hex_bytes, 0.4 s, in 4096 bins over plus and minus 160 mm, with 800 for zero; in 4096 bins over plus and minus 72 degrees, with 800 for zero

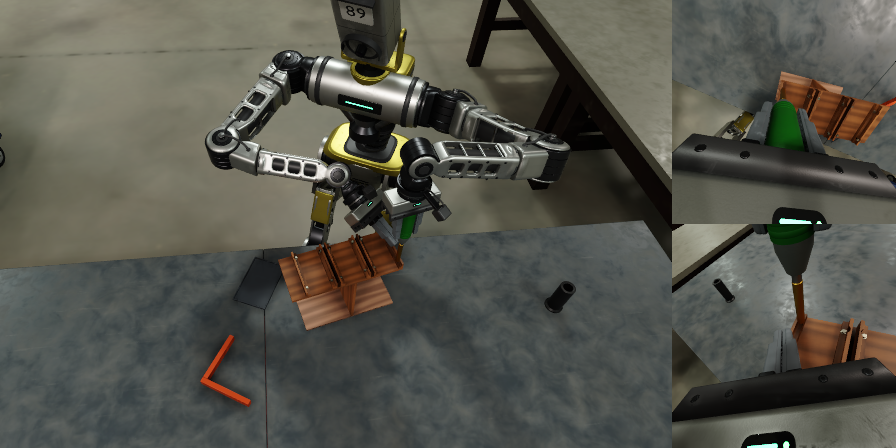R 165 901 667, 65 52 -55, -64 0 -77, 0. L 177 798 620, 2 100 -4, -93 0 -36, 33. Base. Camera 1880, 2 78 62, 100 -3 0

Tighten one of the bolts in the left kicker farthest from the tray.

800800800800800800F45800800800800800800FFF800800800
